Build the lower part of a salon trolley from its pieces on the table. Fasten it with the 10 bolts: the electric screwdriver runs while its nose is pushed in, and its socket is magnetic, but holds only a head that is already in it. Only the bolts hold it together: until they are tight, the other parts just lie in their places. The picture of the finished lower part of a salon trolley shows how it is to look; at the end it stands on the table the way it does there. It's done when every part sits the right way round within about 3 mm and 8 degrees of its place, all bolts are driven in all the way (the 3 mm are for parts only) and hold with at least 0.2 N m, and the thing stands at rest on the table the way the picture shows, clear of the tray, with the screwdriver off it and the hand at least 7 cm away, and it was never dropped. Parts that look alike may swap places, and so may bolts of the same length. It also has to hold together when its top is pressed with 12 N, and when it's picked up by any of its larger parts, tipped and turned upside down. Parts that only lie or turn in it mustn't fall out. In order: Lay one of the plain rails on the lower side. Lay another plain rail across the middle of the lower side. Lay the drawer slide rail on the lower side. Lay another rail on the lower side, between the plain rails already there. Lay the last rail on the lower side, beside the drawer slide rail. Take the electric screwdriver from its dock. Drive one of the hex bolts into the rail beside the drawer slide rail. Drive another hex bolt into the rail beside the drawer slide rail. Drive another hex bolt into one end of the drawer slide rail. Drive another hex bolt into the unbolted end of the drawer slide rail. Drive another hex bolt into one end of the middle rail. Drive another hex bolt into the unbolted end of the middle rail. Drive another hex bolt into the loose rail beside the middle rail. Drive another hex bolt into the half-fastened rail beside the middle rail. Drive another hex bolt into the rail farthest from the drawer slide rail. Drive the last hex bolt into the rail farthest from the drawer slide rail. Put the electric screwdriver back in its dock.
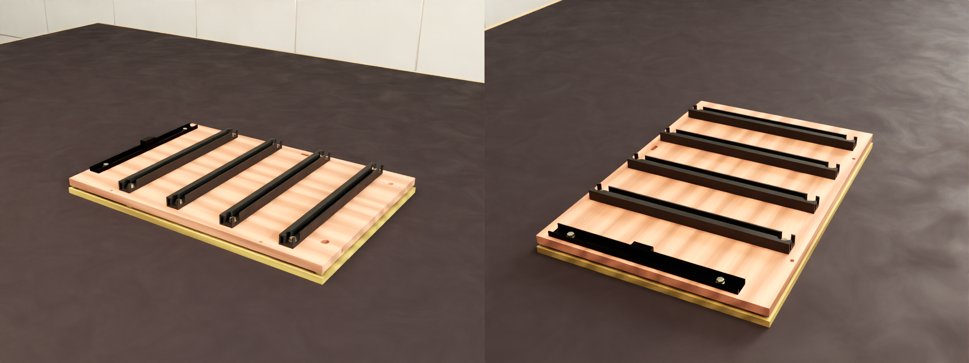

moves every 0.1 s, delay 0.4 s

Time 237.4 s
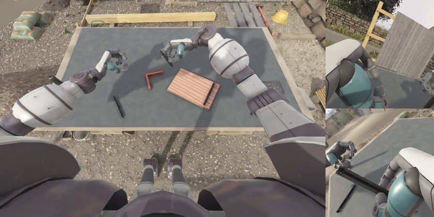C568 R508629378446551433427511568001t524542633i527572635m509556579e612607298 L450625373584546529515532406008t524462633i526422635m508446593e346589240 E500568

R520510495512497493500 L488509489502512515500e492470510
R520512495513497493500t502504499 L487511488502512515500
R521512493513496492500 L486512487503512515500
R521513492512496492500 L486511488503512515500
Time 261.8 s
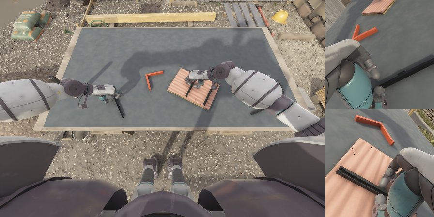C568 R553672366497600503415496552007t524538633i526577635m509556579e645600264 L420671337503600502415503447008t524462633i526422635m508446593e335558250 E500568

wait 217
L501503501
L502507502500501500500
Ri500501500m500499504 L502509501
Rm500498508 L501509500
Rm500499507 L500507500
L500505500
L500504500
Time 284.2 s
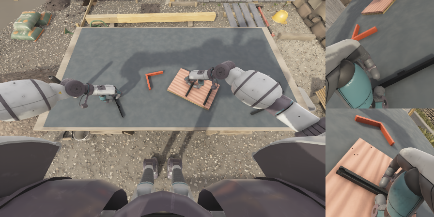C568 R553672366497600503415496552007t524539633i526577635m509556579e645600264 L420673338503600502415503448008t524462633i526422635m508446593e336559251 E500568

Rm500500502 L500504500
Rm500500504
L500501499
Lt500499500i500501500
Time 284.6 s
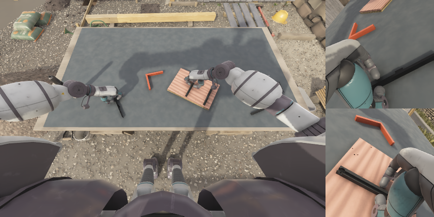C568 R553672366497600503415496552007t524539633i526578635m509555586e645600264 L421676338503600502415503448008t524462633i526422635m508446593e336561252 E500568

Lt500496500i501504500
Lt500495500i501505500
Li501505500
Lt500497500i500505500
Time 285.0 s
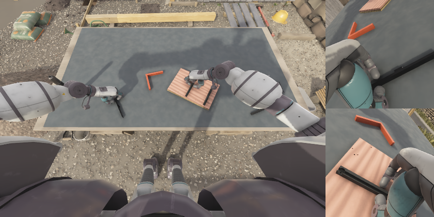C568 R553672366497600503415496552007t524539633i526578635m509555590e645600264 L421677338503600502415503448008t524462633i526422635m508446593e337561252 E500568

Lt500497500i500505500
Lt500497500i500505500
Lt500496500i501505500
Lt500496500
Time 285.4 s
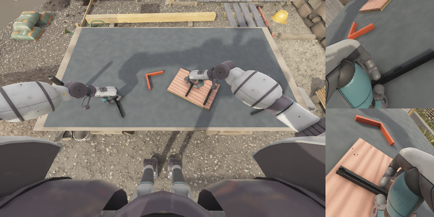C568 R553672366497600503415496552007t524539633i526578635m509555590e645600264 L421677337503600502415503448001t524458633i527427635m508446593e337561252 E500568

Lt500500499i500500499
Lt500498498i500502498m500500497
Li500503498m500501496
Lt501496498
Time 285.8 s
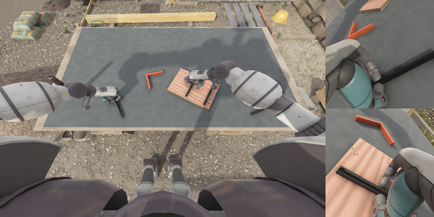C568 R553672366497600503415496552007t524539633i526578635m509555590e645600264 L421677337503600502415503448000t524454634i528433635m508446593e337561252 E500568

Lm500500496
Lm500500496
Lm500500496
Lt500497499m500500496
